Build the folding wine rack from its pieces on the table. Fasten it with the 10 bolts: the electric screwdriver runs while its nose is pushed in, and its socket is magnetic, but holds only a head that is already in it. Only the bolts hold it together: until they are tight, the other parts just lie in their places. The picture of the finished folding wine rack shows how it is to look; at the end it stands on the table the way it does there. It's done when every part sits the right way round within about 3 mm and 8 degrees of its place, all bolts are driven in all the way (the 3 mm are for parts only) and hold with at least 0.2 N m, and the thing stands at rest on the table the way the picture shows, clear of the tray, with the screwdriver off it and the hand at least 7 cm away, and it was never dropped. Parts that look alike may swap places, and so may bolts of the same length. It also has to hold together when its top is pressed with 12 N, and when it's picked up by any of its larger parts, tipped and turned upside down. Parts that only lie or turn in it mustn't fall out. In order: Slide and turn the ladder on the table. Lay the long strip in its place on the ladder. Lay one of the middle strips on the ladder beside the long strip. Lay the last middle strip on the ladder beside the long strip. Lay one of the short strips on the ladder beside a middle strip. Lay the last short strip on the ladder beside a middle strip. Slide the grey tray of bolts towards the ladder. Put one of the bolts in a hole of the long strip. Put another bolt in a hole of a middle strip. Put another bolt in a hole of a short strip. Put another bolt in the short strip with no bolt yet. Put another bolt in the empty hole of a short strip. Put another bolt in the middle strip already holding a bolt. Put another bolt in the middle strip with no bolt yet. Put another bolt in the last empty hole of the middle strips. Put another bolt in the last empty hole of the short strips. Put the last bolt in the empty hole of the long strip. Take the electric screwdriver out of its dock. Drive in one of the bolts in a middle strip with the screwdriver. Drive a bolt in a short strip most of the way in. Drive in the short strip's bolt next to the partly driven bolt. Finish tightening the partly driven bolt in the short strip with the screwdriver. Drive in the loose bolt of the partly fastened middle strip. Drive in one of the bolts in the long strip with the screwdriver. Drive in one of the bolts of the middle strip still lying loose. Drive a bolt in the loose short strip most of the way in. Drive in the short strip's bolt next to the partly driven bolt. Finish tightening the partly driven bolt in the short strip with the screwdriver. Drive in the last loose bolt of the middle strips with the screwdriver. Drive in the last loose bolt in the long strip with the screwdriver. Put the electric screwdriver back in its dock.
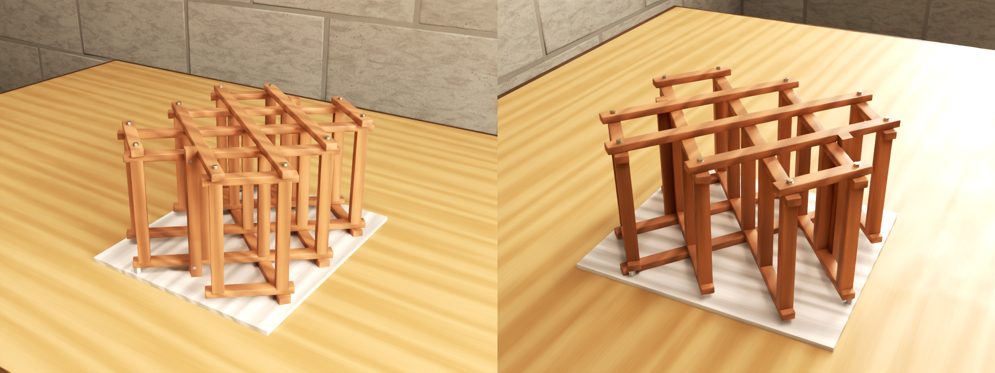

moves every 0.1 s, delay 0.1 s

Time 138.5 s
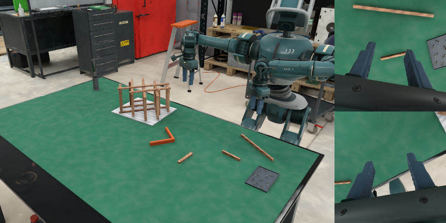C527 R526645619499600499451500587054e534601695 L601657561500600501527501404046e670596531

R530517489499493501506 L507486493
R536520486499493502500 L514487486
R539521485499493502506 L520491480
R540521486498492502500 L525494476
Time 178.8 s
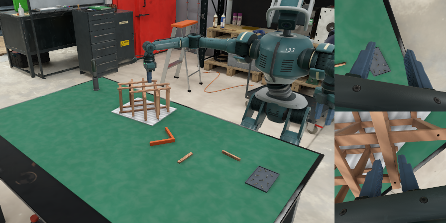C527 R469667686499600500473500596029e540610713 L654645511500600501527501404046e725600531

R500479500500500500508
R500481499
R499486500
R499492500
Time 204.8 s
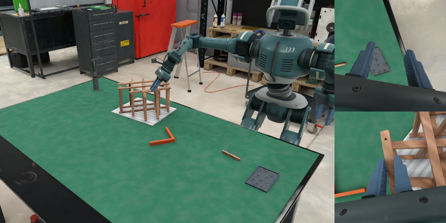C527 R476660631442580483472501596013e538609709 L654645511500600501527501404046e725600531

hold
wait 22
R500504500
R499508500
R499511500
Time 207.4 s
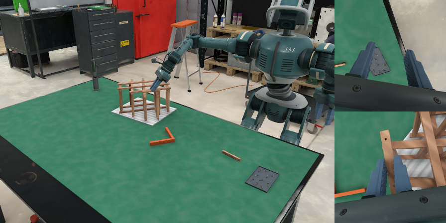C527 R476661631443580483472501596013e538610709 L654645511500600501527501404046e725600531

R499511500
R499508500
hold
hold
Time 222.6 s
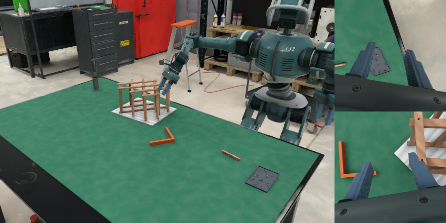C527 R490660620448582476460501592056e537609706 L654645511500600501527501404046e725599531

R538514470501490497505e493500481
R538514471502490497500
R538513471501489498504
R538513472501489498500
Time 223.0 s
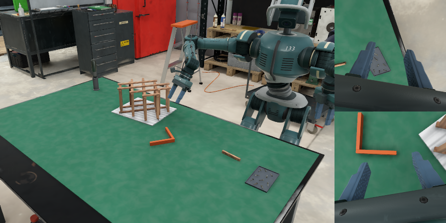C527 R510667605456585470444501583070e533610695 L654645511500600501527501404046e725599531

R538513471502490497505e494502473
R538513471502490498500
R538513470501490498505
R538514471502490498500
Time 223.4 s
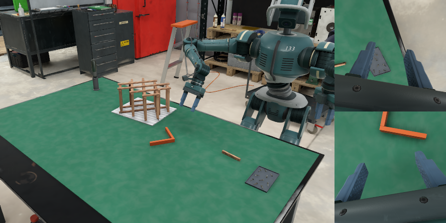C527 R527673593464586465432500573079e531612683 L654645511500600501527501404046e725599531

R537513471502489498504e499504465
R537512471502489498500 Le500501500
R538512471502490498505
R539512471501490498500
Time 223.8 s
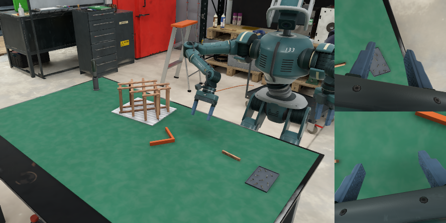C527 R544678580472589463421500561088e532614666 L653644511500600501527501404046e725599531

R539514472502490498505
R537513472502490499500
R538513472502489499504
R538513472502489499500
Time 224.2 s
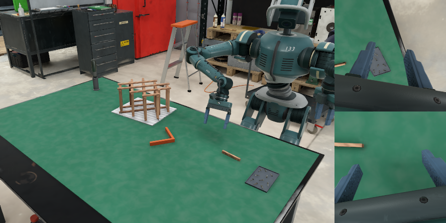C527 R561684568479590462412500548098e536619650 L654645511500600501527501404046e725599531

R535515473502490499504e516508466
R530518477502490499500
R522520484502491499500
R513517491501494499500
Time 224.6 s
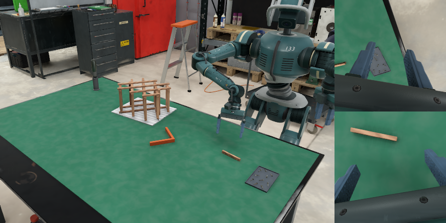C527 R575690558486592463407500536102e542622639 L654645511500600501527501404046e725599531

R506512496500497499500
hold
R500501500500499500505
hold
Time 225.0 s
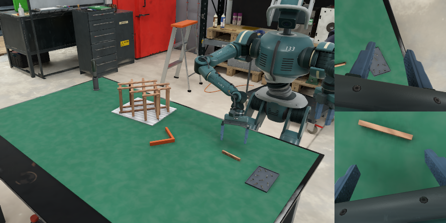C527 R578696555489592463405501530102e545625636 L654645511500600501527501404046e725599531

hold
R500500500500501500497
hold
R500500500
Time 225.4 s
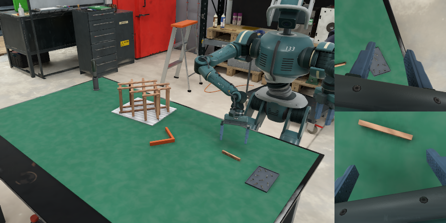C527 R578696555489592463405500530104e545625636 L654645511500600501527501404046e725599531

hold
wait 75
R500500499500498500497
R499500498500496500507
R498501496501493500490
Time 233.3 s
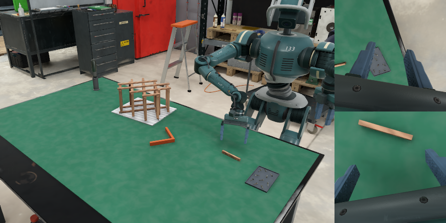C527 R578696555489592463404500529102e545625636 L654645511500600501527501404046e725599531

R498502494502488500500
R498503492502484499486
R498503491502482499500e501496496
R497503491502482500491
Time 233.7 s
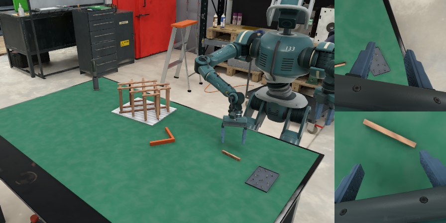C527 R577697553496593464401500512084e545625636 L654645511500600501527501404046e725599531

R497503491502482500500
R497503491502482500490
R497504492502482501500
R497504492502482501490
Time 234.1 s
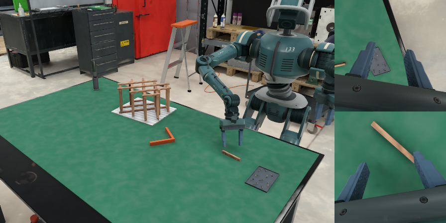C527 R576698549506594467401500484066e546625633 L654645511500600501527501404046e725599531

R497503492503482501500
R497503492502482501491
R496503492502482501500
R496503492502482501491
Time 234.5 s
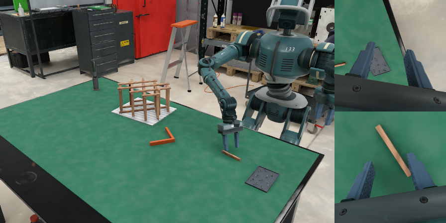C527 R575700545513596474411500455047e551627628 L654645511500600501527501404046e725599531

R497503492502482501500
R497505492501484501496
R497507494501488502500
R498509497501493502500e510502492
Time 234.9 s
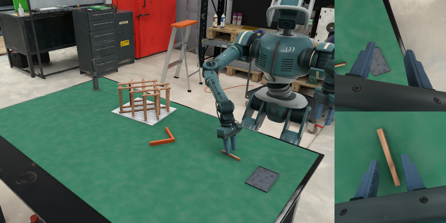C527 R573702541517597481425500434034e557630623 L654645511500600501527501404046e725599531

R499510498500497501500
R498508498
R497505498500500500500
R497501497
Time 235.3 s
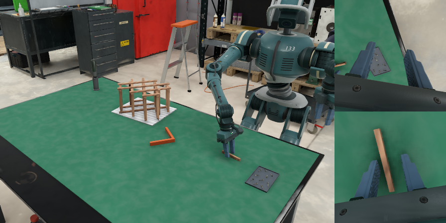C527 R572706541517597482428500430034e559631621 L653645511500600501527501404046e725599531

R496499496
R496498496
R496499496
R498498497500500500503
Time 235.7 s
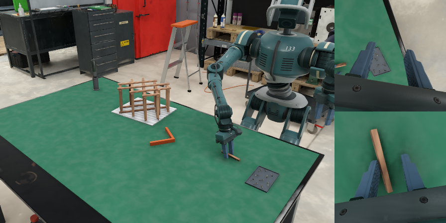C527 R571705539517597482428500430034e561631620 L654645511500600501527501404046e725599531

R501496501
R503495503500500500496
R504496504
R504497503
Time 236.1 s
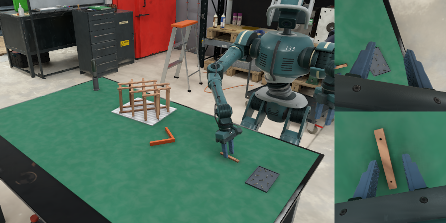C527 R571704539517597482428500430032e559630621 L654645511500600501527501404046e725599531

R501499502
R500500501
hold
hold
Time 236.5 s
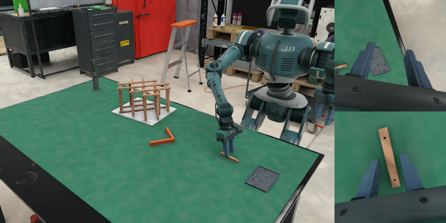C527 R572703540517597482428500430032e559630621 L654645511500600501527501404046e725599531

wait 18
R500502500500500500494
R500507500
R500510500500499500490
R500510500
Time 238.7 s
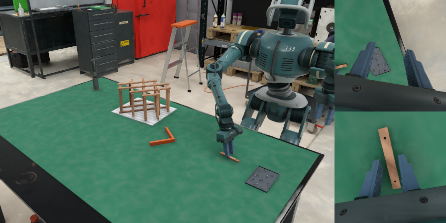C527 R572706540517597483429500430022e560631621 L654645511500600501527501404046e725599531

R500507500
hold
hold
R501500500500500500478
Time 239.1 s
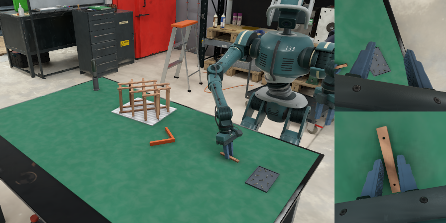C527 R572708540517597483429500430022e560632621 L654645511500600501527501404046e725599531

hold
hold
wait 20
R500499500
R500495500
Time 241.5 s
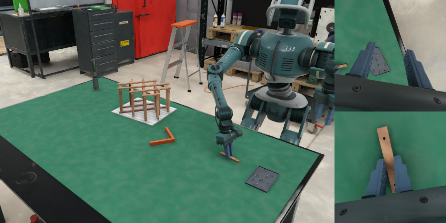C527 R572708540517597483429500430013e560632621 L654645511500600501527501404046e725599531

R499489500
R497481503500502500500e488486506
R494475508500503500500
R487472516500506500500
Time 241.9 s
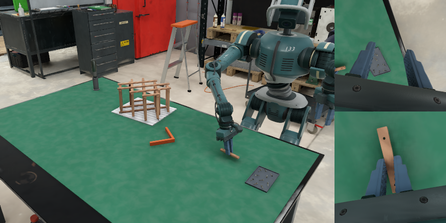C527 R571700542516597482427500432013e555627623 L654645511500600501527501404046e725599531

R482471523500510499500
R478473529500512499500
R476474531500513500500e473480535
R476473532501514500500
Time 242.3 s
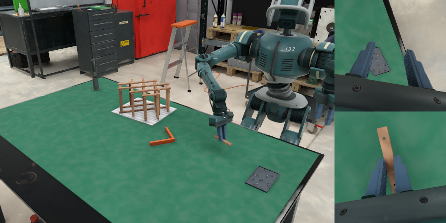C527 R561688553513597478416499445013e543619637 L654645511500600501527501404046e725599531

R476473533501514499500
R475473533500514499500
R474473534500514500500
R475473533501514500500e489483536
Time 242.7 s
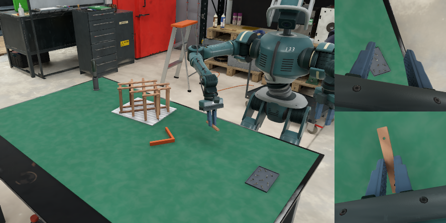C527 R552677566509597476407500463013e536614650 L654645511500600501527501404046e725599531

R475473532501514500500
R475474533501513500500
R475474533500513500500
R475473533500514500500
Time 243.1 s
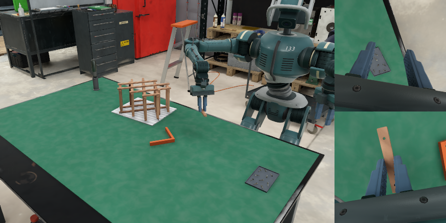C527 R539663582503597475401500485013e531606671 L654645511500600501527501404046e725599531

R474474534501514500500e500488534
R474480535501514500500
R473486536500514500500
R471492538500514500500
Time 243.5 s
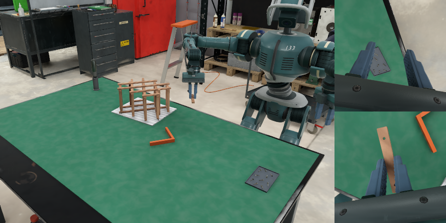C527 R527654598498597475400500507013e532603687 L654645511500600501527501404046e725598531

R470496539500513500500
R470500540500513500500
R470501540501514500500
R470500541501514500500
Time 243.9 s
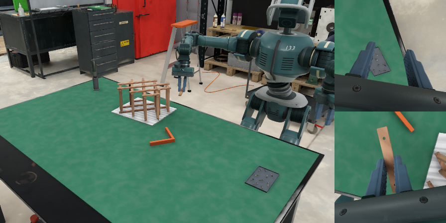C527 R513653615493597476404500528013e535605701 L654645511500600501527501404046e725598531

R471500541500514500500
R471500541500514500500
R470501540500514500500
R469501539500514500500
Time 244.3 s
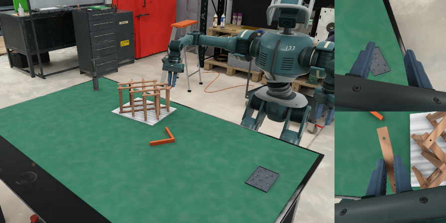C527 R500653633488597478412501548013e540606713 L654645511500600501527501404046e725598531

R470501540501514500500
R471503540501514500500
R471505540500514500500
R470506540500514501500
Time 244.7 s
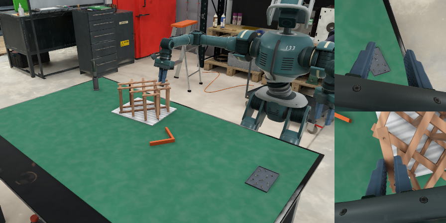C527 R486655651484597481425501566013e543607719 L654645511500600501527501404046e725598531

R471505540500514501500
R471505540500513500500
R470505541501513500500
R470505541501514501500
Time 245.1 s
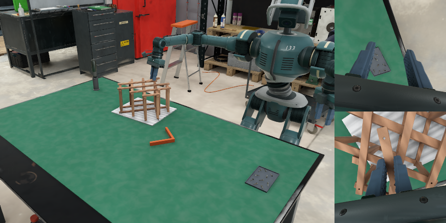C527 R473657669481597485440501580013e544608721 L654645511500600501527501404046e725598531

R471505540500514501500
R471505540500514500500
R471505539500514500500
R472505538501514501500
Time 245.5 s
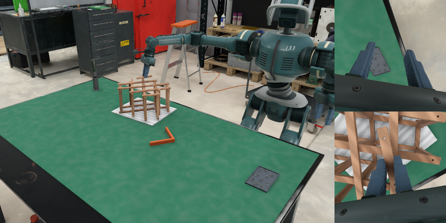C527 R459659687478597489459501591013e542608717 L654645511500600501527501404046e725598531

R474504535501512501500
R481503526500509500500e490497481
R487502516500506500500 Le500503500
R493501508501503501500e496498492
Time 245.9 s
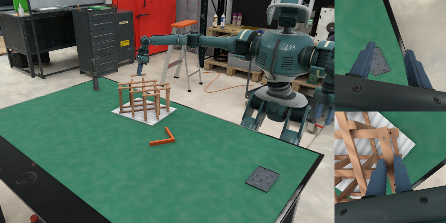C527 R451661699476597492472501596013e538608709 L654645511500600501527501404046e725598531

Le500503500
Re500497501
Le500503500
Re500497500
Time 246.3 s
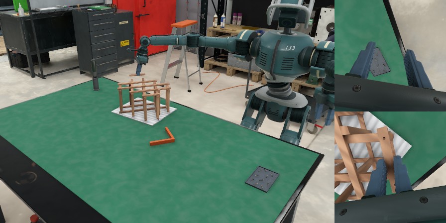C527 R450661700476597494473500596013e538608709 L653644511500600501527501404046e725599531

Le500503500
Re500498500
hold
hold
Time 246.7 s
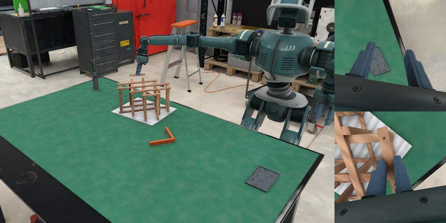C527 R450661700476597493473500596013e538607709 L653644511500600501527501404046e725598531

hold
hold
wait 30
R500501500
R500506499
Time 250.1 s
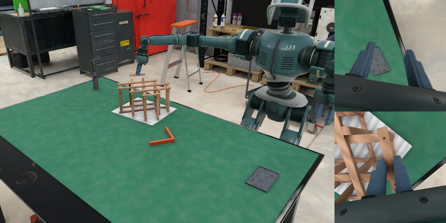C527 R450661700476597493473500596013e538608709 L654645511500600501527501404046e725598531

R500510498
R500511498
R499509499
hold
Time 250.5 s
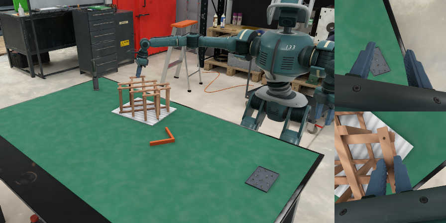C527 R450665699476597493473500596013e538609708 L654645511500600501527501404046e725598531

R500501500
hold
hold
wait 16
R500502500
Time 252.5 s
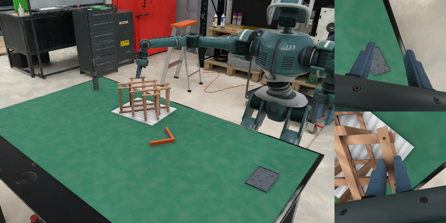C527 R450666699476597493473500596013e538609708 L654645511500600501527501404046e725598531

R500503500
R500502500
R500502500
hold
